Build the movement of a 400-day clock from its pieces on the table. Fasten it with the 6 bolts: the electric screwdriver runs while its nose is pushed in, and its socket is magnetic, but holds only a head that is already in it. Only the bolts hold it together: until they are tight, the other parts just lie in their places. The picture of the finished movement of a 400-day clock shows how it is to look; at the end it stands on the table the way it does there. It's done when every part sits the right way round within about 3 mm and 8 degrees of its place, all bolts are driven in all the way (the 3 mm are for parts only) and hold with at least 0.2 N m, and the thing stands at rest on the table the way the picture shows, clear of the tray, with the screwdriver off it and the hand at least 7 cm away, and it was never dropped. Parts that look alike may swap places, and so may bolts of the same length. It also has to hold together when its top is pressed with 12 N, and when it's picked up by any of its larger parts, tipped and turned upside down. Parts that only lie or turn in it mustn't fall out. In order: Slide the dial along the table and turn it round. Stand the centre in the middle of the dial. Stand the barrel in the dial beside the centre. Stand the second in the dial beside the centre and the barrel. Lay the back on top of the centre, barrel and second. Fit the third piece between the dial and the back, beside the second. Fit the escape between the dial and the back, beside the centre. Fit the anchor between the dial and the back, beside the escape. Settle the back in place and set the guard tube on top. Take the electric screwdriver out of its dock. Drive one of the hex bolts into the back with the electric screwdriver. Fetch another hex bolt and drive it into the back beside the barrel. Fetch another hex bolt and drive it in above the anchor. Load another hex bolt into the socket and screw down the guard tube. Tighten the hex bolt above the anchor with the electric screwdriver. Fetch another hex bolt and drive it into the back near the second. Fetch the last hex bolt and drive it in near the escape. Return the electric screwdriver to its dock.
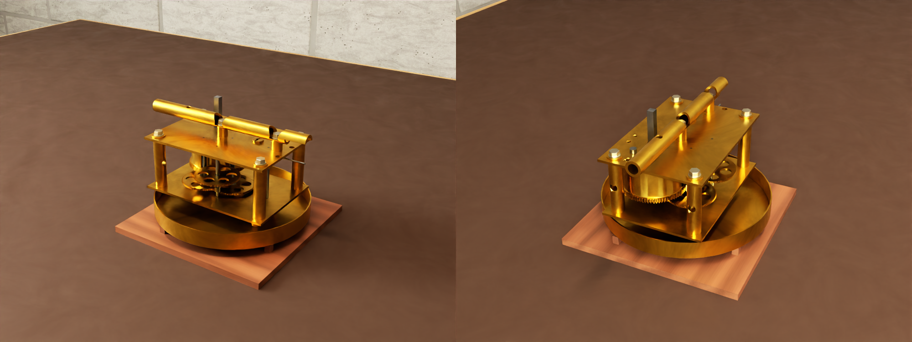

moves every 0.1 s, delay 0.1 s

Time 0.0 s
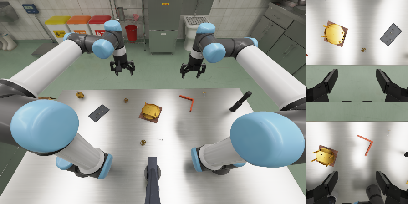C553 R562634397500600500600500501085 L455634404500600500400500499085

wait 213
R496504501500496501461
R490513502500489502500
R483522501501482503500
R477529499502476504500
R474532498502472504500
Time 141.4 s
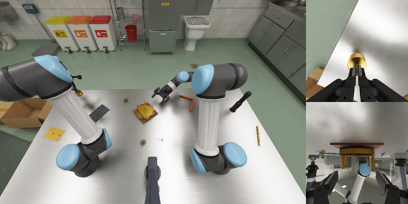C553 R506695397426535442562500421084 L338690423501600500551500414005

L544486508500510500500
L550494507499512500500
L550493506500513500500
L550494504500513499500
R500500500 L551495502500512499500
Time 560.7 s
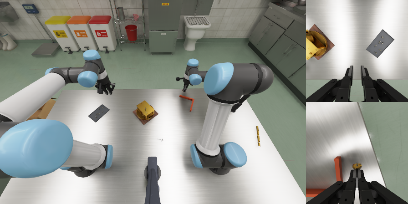C553 R571704434500600500538500592001 L424661389500600501400500499018

R448500499500507501500
R447500497500507501500
R448500495500507500500
R449500494500508500500
R450500492501507501500
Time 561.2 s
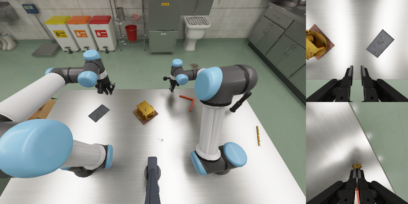C553 R543704433501600500550500586001 L424661389500600501400500499018

R451502489500507501500
R452502488500507501500
R454501487500506500500
R461502488500505500500
R471505490500504501500
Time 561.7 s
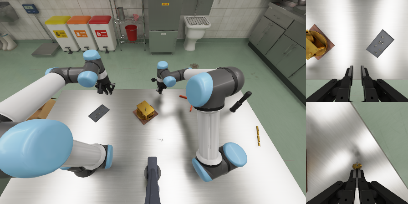C553 R517705427501600500561500579001 L424661389500600501400500499018

R484510494500503501500
R495514497
R500513499
R500509500
hold
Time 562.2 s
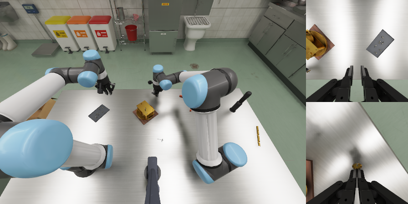C553 R511711424500600500564500577001 L424661389501600501400501499018

hold
hold
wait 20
R500501500500500500514
R500501500500500500506
hold
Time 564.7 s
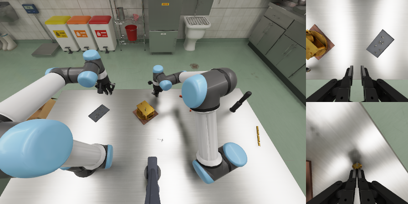C553 R511711424500600500564500577016 L424661389501600501400501499018

hold
hold
hold
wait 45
L500500500500500500492
R500492500 L505500506500506500500
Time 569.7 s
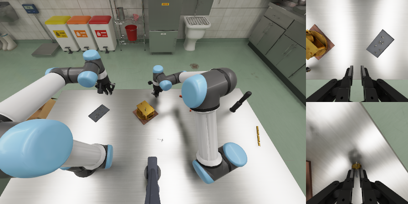C553 R511711424500600500564500577012 L424661389501600501400501499018

R500481500 L512499514500514500500
R498471493501504500500 L519499520500521499500
R496467480500509500508 L523499524500525499500
R495468467500516500500 L527501525500528499500
R495475458500521500500 L528503525500528499500
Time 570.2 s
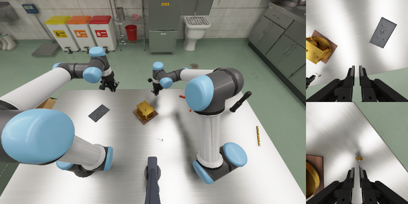C553 R510700420500600500569500573012 L431660397501600500404501528010

R494479454500524500500 L529504526500528499500
R493479455499524500500 L531505526500528498500
R494479455499524500500 L533506523501528498500
R494480454499524499500 L534508521501528498500
R494480454500524499500 L536509521501528498500
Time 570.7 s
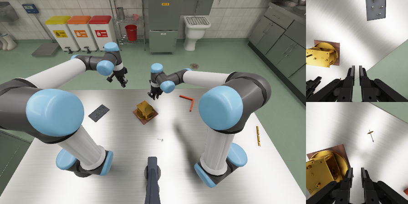C553 R507688397500600501593500537020 L448663410503600499431503573010

R494481457500523500500 L537511520501528498500
R495484462499520500500 L539512518501528498500
R496488469499516500500 L539514516501528498500
R497491477499512500500 L540516515501528498500
R498492484499509500500 L540516513501527498500
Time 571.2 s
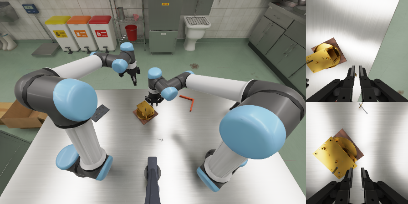C553 R504679375500600502600500499020 L468669420505600497478504598010

R498496490499505500500 L541517511501528498500
L542517509501528498500
L544520507501528498500
L543520505501527498500
L543521502501527498500
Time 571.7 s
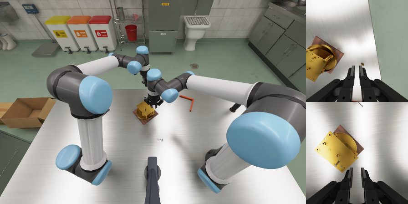C553 R503677370500600501600500490020 L491678425505600496530503595010

L541522500501525498500
L530524498501518498500
L516525498501509499500
L506521499
L501516500500500499500
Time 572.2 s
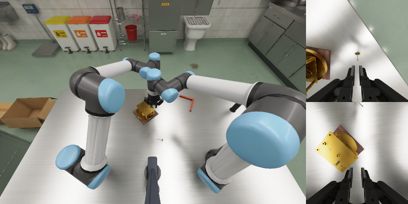C553 R503677370500600501600500490020 L509691425506600494564501577010

L500509501
hold
hold
hold
hold
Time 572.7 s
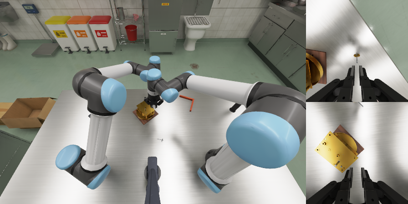C553 R503677370500600501600500490020 L509696425506600494564500577010

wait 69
L501505499
L502514498
L503521498500499501500
L502523499
L502522499500499500500
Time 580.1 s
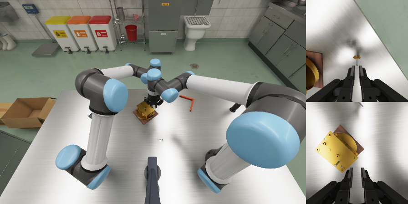C553 R503677370500600501600500490020 L510702425506600494563501578010

L502520499
L501516499
L500513499
L500509499
L501506499
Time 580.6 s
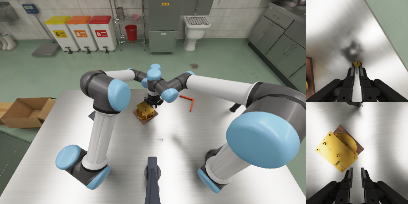C553 R503677370500600501600500490020 L511711424506600494563501578010

L501504499
L501504499
hold
hold
hold
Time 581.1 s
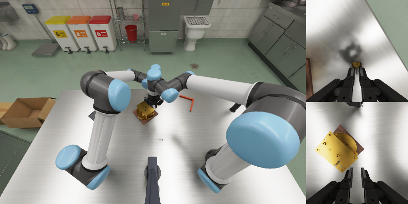C553 R503677370500600501600500490020 L511712424506600495562500578010

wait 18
L500503499
L499499500499500499500
L498495501
hold
L500497500500500499500
L500500500
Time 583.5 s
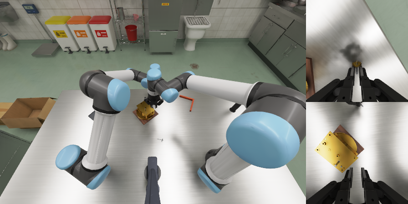C553 R503677370500600501600500490020 L510710425507600495562500578010

hold
hold
hold
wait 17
L500500500501500501500
L499500500501500502500
